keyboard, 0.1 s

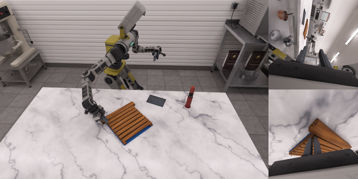R -218 948 749, 48 88 1, -3 0 100, 6. L 200 847 1478, -32 -1 -95, 0 -100 1, 40. Base. Camera 987, -1 65 76, 100 1 0

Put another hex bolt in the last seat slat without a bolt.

R> x6
